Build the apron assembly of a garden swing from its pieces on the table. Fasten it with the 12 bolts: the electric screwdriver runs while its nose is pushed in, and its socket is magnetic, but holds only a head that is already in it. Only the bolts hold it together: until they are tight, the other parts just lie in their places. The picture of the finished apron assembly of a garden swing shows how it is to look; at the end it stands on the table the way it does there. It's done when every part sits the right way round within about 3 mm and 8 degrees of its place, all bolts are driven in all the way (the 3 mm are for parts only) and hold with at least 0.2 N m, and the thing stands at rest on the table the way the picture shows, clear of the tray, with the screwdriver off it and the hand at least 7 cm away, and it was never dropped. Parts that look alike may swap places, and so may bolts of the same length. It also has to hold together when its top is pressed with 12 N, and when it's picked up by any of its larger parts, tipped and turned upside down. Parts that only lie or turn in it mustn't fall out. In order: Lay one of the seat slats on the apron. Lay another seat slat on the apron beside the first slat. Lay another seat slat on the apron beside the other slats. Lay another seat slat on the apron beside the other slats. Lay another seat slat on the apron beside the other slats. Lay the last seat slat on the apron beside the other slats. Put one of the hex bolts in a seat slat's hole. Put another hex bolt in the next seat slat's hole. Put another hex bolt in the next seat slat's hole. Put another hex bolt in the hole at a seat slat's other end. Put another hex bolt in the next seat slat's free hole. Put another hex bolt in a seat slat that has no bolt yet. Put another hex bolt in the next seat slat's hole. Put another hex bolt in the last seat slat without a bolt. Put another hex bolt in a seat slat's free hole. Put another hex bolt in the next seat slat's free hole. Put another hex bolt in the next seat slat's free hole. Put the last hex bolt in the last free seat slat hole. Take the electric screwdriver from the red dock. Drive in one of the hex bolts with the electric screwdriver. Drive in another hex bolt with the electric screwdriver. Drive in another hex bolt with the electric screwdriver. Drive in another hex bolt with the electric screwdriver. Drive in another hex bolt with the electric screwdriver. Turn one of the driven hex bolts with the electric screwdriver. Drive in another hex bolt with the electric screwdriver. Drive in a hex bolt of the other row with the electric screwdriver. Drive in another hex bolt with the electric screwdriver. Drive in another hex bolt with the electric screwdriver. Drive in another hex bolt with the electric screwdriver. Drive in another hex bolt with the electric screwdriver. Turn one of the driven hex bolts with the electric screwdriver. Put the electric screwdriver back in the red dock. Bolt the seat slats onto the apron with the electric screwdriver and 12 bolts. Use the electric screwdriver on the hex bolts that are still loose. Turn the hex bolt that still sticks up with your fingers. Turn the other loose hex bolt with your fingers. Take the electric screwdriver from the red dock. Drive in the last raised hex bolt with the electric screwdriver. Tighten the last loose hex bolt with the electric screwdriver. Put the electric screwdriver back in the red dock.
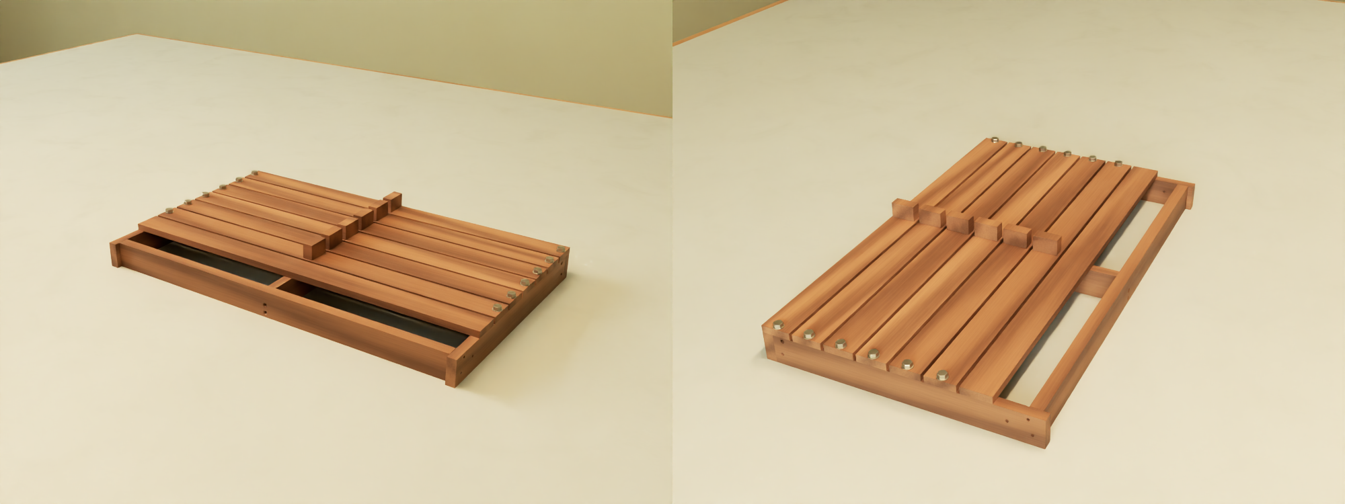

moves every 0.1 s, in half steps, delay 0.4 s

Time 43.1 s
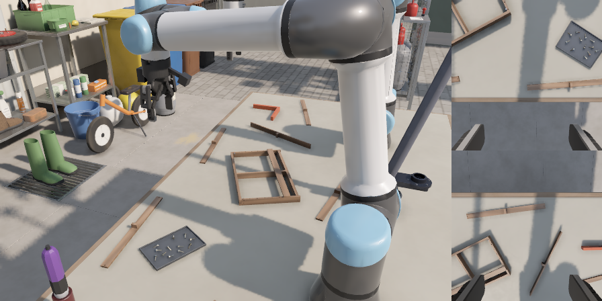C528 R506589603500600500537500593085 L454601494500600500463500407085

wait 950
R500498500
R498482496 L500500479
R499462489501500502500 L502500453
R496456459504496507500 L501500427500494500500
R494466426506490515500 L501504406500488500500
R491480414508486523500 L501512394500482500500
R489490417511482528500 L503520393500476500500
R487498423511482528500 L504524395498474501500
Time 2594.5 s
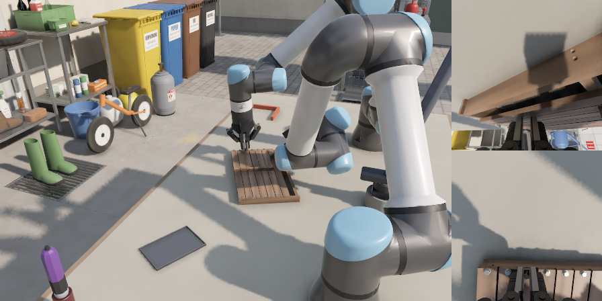C528 R515662564509599510598489515006 L541662546441568544440501420008

hold
hold
hold
hold
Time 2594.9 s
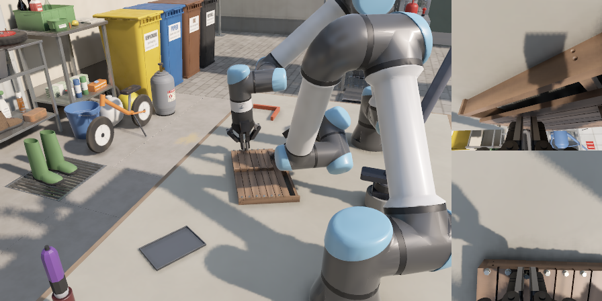C528 R515662564509599510598489515006 L541662546441568544440501420008

hold
hold
hold
R503508501502508499500
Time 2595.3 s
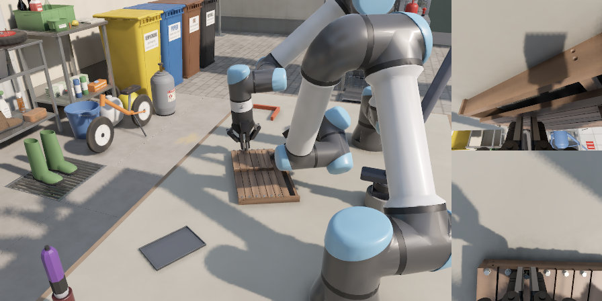C528 R515662564509599510598489515006 L541662546441568544440501420008

R503508501503520501500
R504508500504528503500
R505508502502532504500
R505508502501534502500
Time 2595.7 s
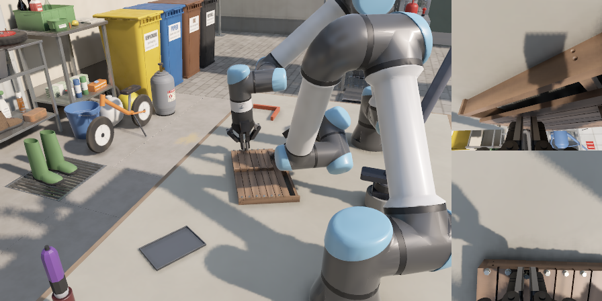C528 R515662564510599510599489513006 L541662546441568544440501420008

R505508502503534501500
R504508500503532501500
R504508500503532501500
R504508500503534501500
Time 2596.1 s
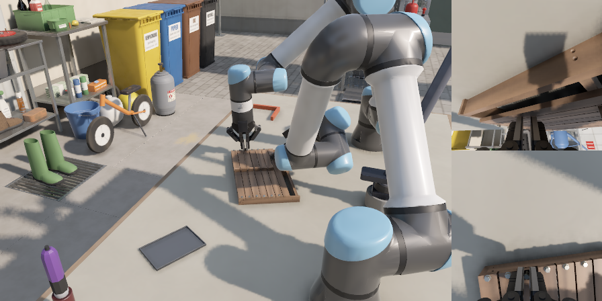C528 R516662564509599509599492490006 L541662546441568544440501420008

R504508500503534501500
R504508500503532501500
R504508500504532503500
R504508500501526502500
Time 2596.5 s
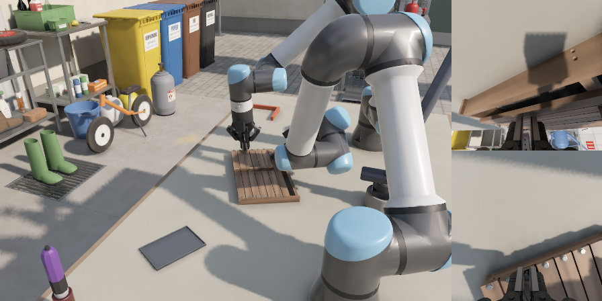C528 R516662564509599510594494466006 L541662546441568544440501420008

R505508502500514500500
hold
hold
hold
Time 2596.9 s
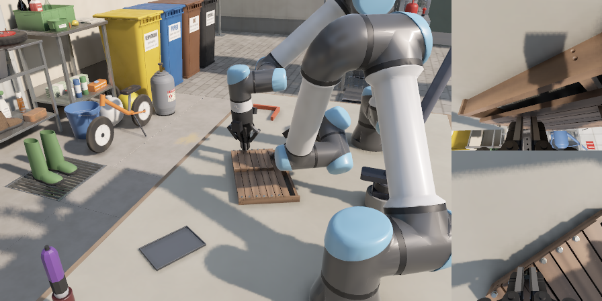C528 R516662564509599510584497447006 L541662546441568544440501420008

hold
hold
hold
hold
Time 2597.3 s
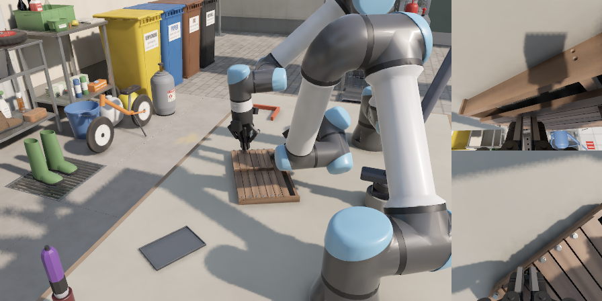C528 R516662564509599510584497445006 L541662546441568544440501420008

hold
hold
hold
hold
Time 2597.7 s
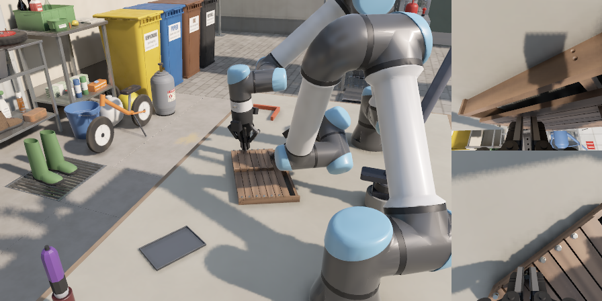C528 R516662564509599510584497445006 L541662546441568544440501420008

hold
hold
hold
hold
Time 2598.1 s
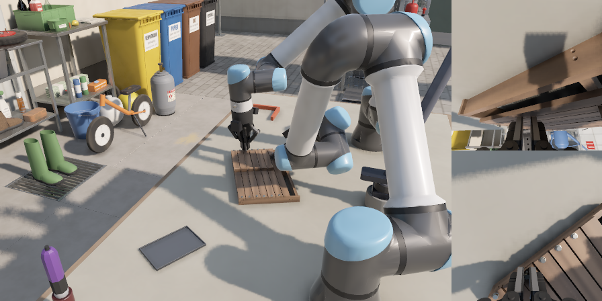C528 R516662564509599510584497445006 L541662546441568544440501420008

hold
hold
R504508500500506500500
R504508500503518501500
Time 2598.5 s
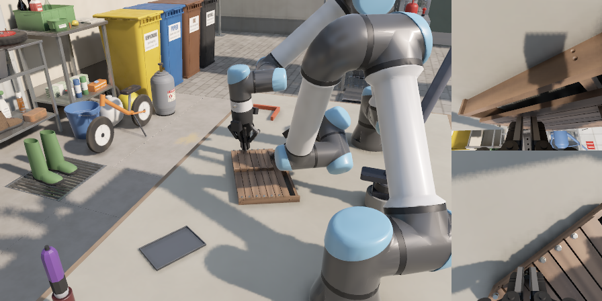C528 R516662564509599510584497445006 L541662546441568544440501420008

R504508500503530501500
R504508500501532502500
R505508502501532502500
R504508500502534504500
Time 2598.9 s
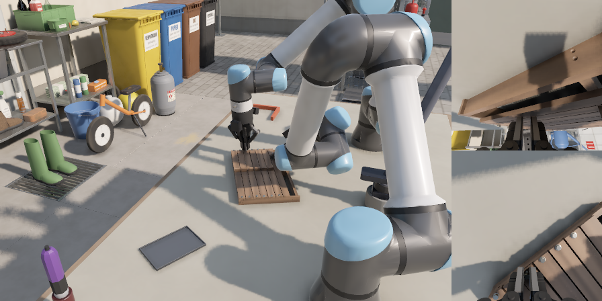C528 R516662564509599510580499440006 L541662546441568544440501420008

R504508500504534503500
R504508500503534501500
R503508501501532502500
R503508501501532502500
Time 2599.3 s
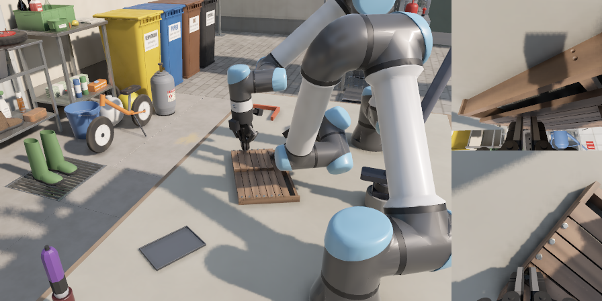C528 R516662564509599509564502423006 L541662546441568544440501420008

R504508500504534503500
R504508500504534503500
R504508500501526502500
hold
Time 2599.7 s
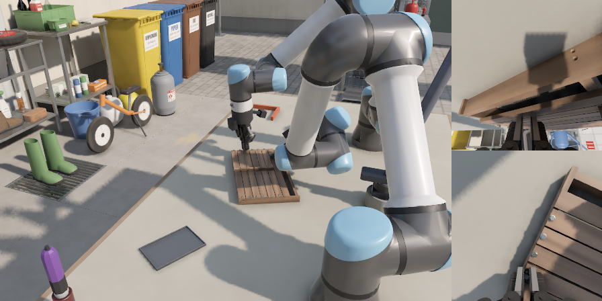C528 R516662564509599509543504410006 L541662546441568544440501420008

hold
R503508501501502497500
hold
hold
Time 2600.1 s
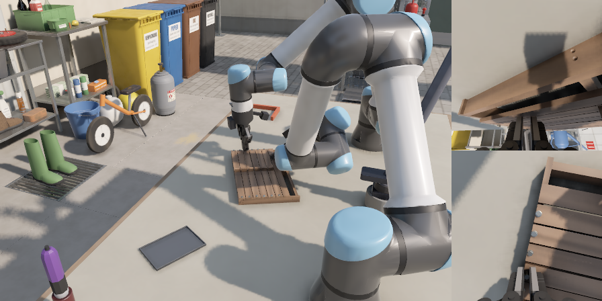C528 R516662564509599509526506404006 L541662546441568544440501420008

R504508503500500500500
hold
hold
hold
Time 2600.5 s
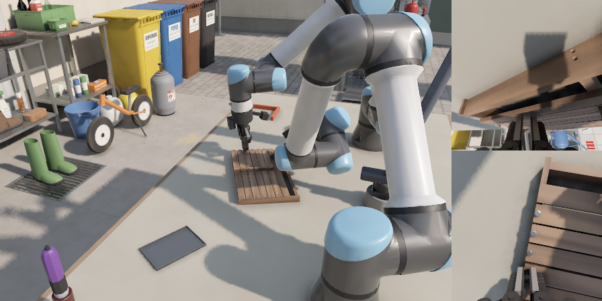C528 R516662564510599509526507404006 L541662546441568544440501420008

hold
hold
hold
hold
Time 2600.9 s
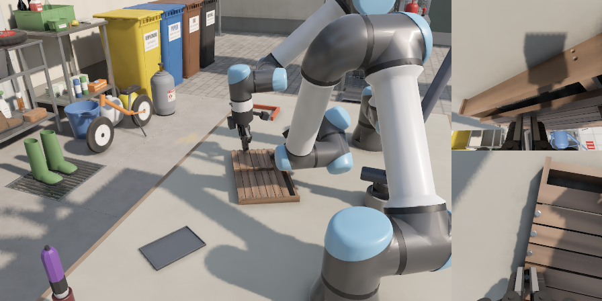C528 R516662564509599509526506404006 L541662546441568544440501420008

hold
hold
hold
hold
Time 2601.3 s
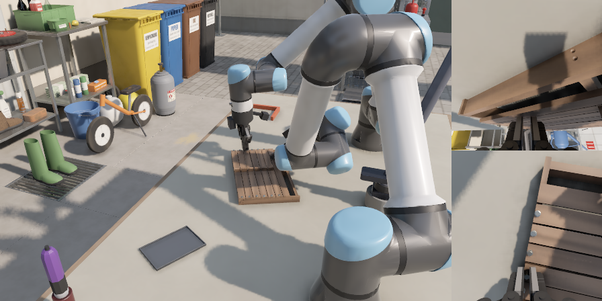C528 R516662564509599509526506404006 L541662546441568544440501420008

hold
hold
hold
hold
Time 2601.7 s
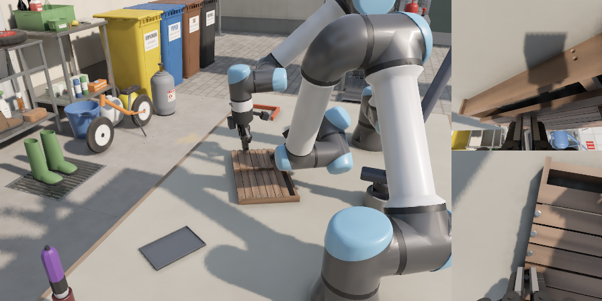C528 R516662564509599509526506404006 L541662546441568544440501420008

hold
hold
hold
hold
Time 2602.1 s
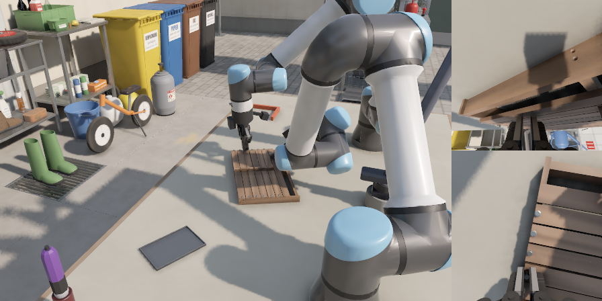C528 R516662564509599509526506404006 L541662546441568544440501420008

hold
hold
hold
hold
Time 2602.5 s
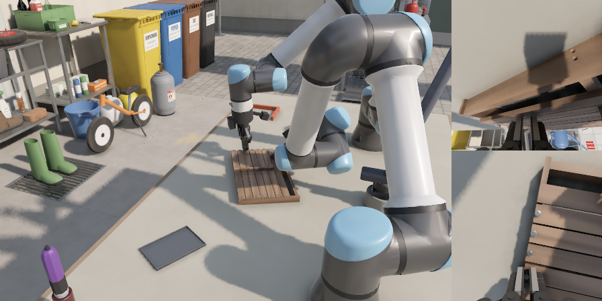C528 R516662564509599509526506404006 L541662546441568544440501420008

hold
hold
hold
hold
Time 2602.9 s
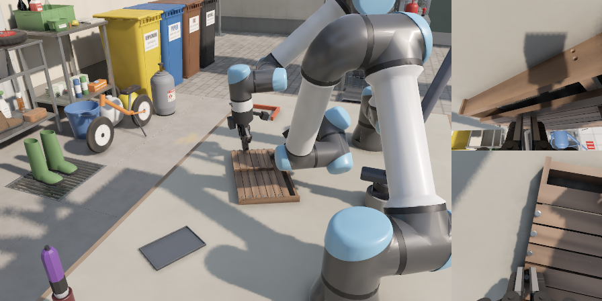C528 R516662564509599509526506404006 L541662546441568544440501420008

hold
hold
hold
hold
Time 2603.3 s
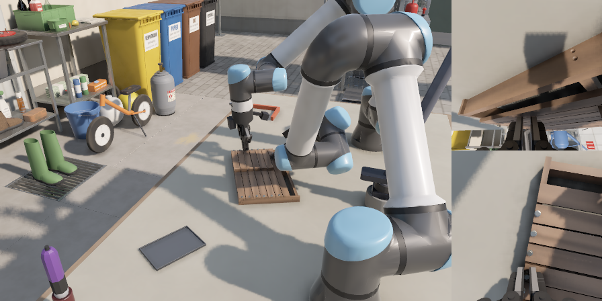C528 R516662564509599509526506404006 L541662546441568544440501420008

hold
hold
hold
hold
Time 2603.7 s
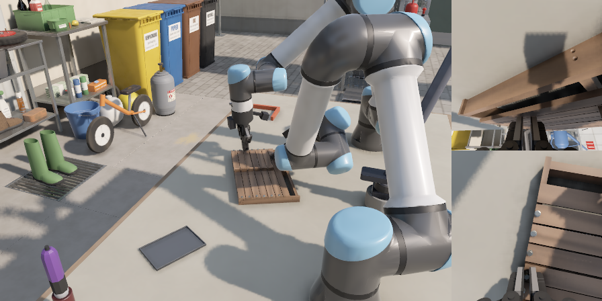C528 R516662564509599509526506404006 L541662546441568544440501420008

hold
hold
hold
hold
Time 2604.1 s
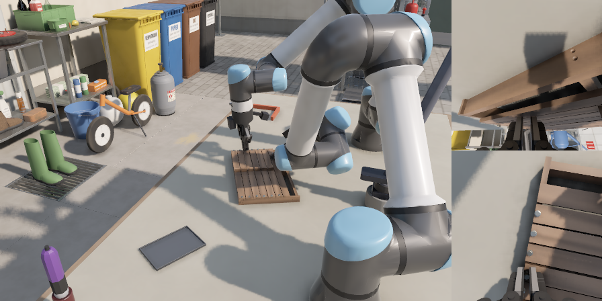C528 R516662564509599509526506404006 L541662546441568544440501420008

hold
hold
hold
hold
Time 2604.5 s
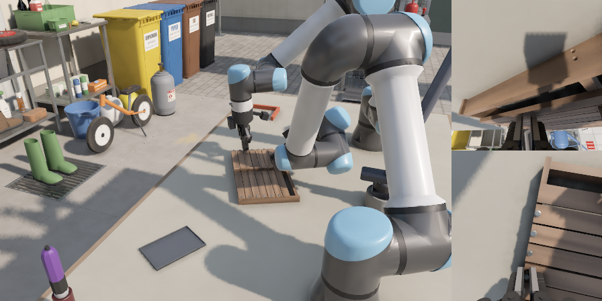C528 R516662564509599509526506404006 L541662546441568544440501420008

hold
hold
hold
hold
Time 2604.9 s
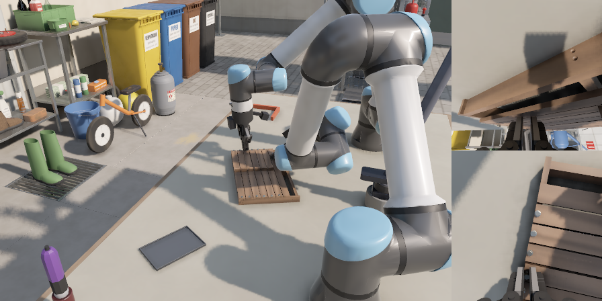C528 R516662564509599509526506404006 L541662546441568544440501420008

hold
hold
hold
hold
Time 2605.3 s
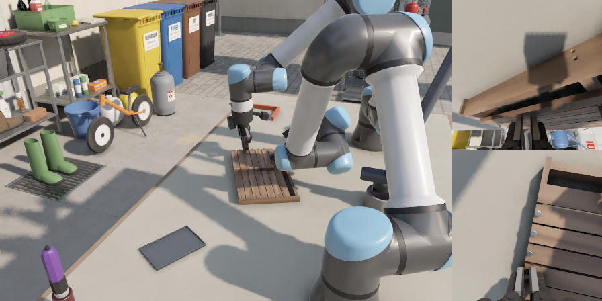C528 R516662564509599509526506404006 L541662546441568544440501420008

hold
hold
R503506501
hold
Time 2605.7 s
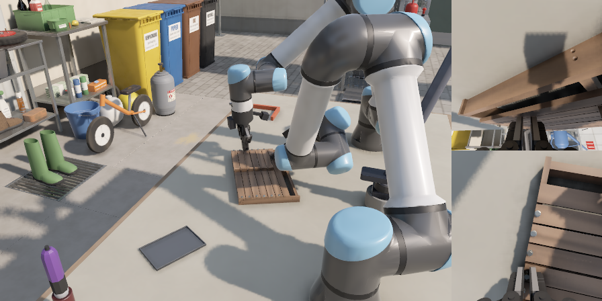C528 R516662564509599509526506404006 L541662546441568544440501420008

R503502501
hold
R501500502
hold
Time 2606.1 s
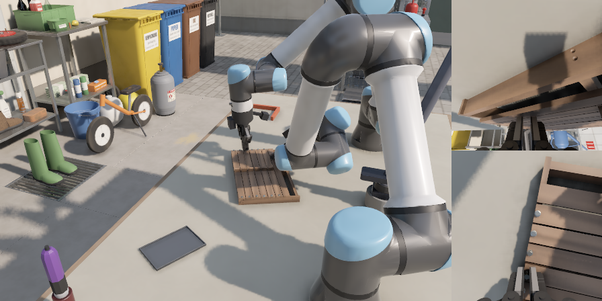C528 R516662564509599509526507404006 L541662546441568544440501420008

hold
hold
hold
hold
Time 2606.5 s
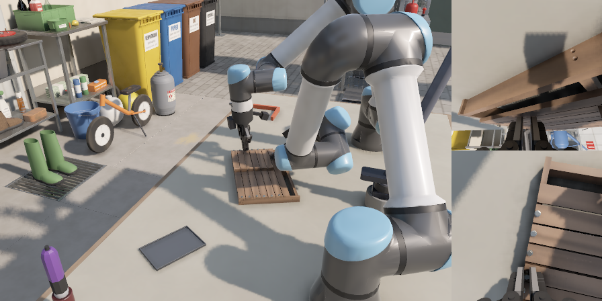C528 R516662564509599509526506404006 L541662546441568544440501420008

hold
hold
hold
hold
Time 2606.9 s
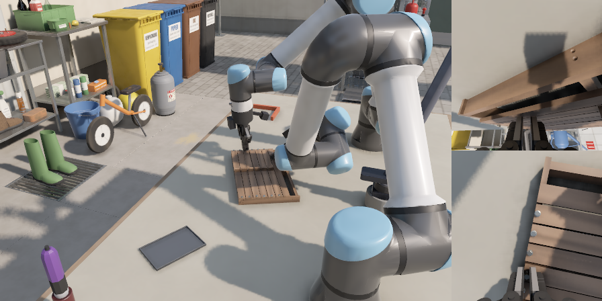C528 R516662564509599509526506404006 L541662546441568544440501420008

hold
hold
hold
hold
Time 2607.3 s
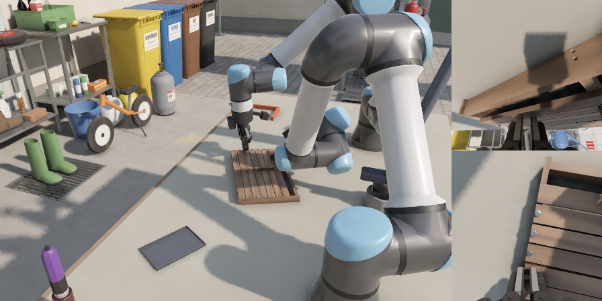C528 R516662564509599509526506404006 L541662546441568544440501420008

hold
hold
hold
R500498500
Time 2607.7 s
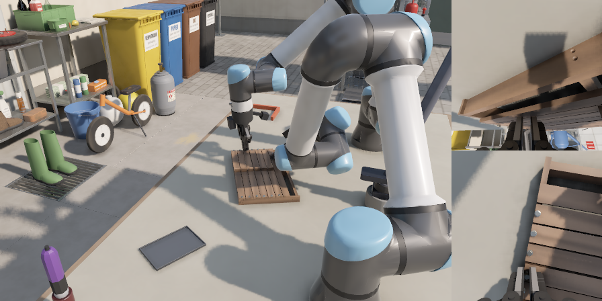C528 R516662564509599509526506404006 L541662546441568544440501420008

hold
hold
hold
hold
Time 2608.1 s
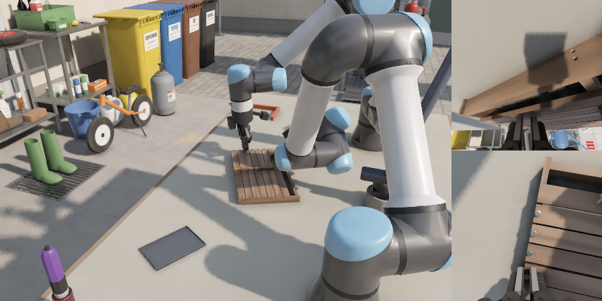C528 R516662564509599509526506404006 L541662546441568544440501420008

hold
hold
hold
hold
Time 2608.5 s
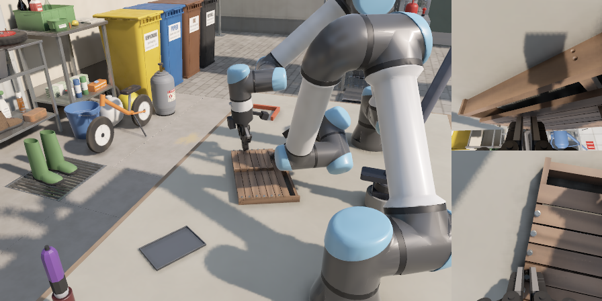C528 R516662564509599509526507404006 L541662546441568544440501420008

hold
hold
hold
hold
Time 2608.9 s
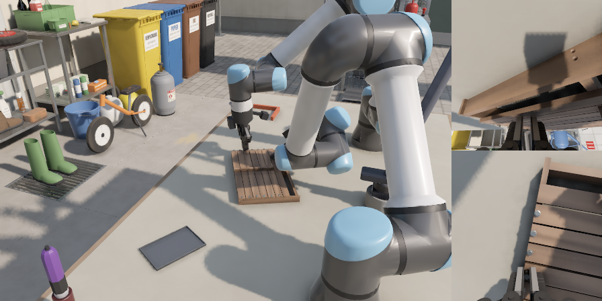C528 R516662564509599509526507404006 L541662546441568544440501420008

hold
hold
hold
hold
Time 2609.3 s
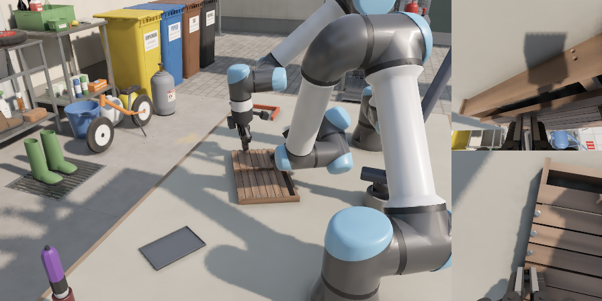C528 R516662564509599509526507404006 L541662546441568544440501420008

hold
hold
hold
hold
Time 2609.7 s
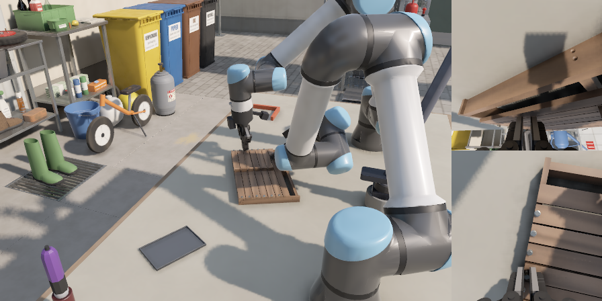C528 R516662564509599509526507404006 L541662546441568544440501420008

hold
hold
hold
hold
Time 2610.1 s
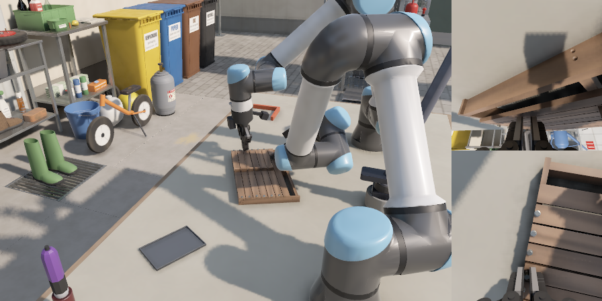C528 R516662564509599509526507404006 L541662546441568544440501420008

hold
hold
hold
hold
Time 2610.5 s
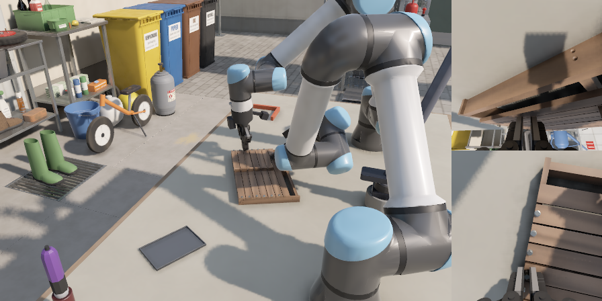C528 R516662564509599509526507404006 L541662546441568544440501420008

hold
hold
hold
hold
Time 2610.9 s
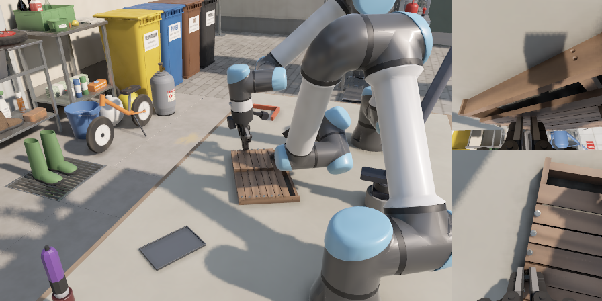C528 R516662564509599509526507404006 L541662546441568544440501420008

hold
hold
hold
hold
